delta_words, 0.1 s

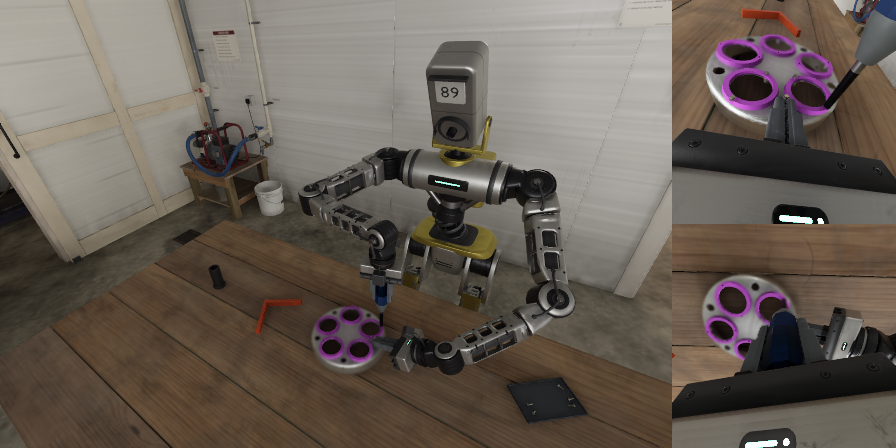R 82 685 683, -1 100 0, 94 0 -33, 33. L 67 806 622, -76 36 54, 58 0 81, 2. Base. Camera 854, -4 54 84, 100 7 0

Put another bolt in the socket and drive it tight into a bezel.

R down 3 tipaway 0 close 10 L down 5 away 1 tipright 1 close 2 B500500500
